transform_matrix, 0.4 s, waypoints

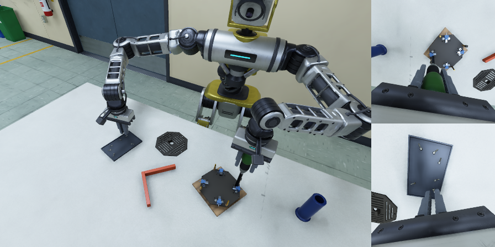R 369 -404 45, -4 0 -100, 4 -100 0, 10. L 454 103 158, 1 0 -100, -17 -99 0, 36. Base. Camera 856 24 658, -70 -21 -68, -32 95 4
right matrix: 0.999 0.038 -0.038 0.369 0.038 -0.999 -0.002 -0.404 -0.038 0.001 -0.999 0.045; gripper: 0.010
left matrix: 0.985 -0.170 0.012 0.454 -0.170 -0.985 -0.003 0.103 0.013 0.001 -1.000 0.158; gripper: 0.036
base: 0.000 0.000 0.000

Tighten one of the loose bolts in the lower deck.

right matrix: 0.996 -0.079 -0.032 0.364 -0.079 -0.997 -0.004 -0.404 -0.031 0.006 -0.999 0.040
left matrix: 0.985 -0.170 0.012 0.454 -0.170 -0.985 -0.005 0.103 0.013 0.002 -1.000 0.156; gripper: 0.026
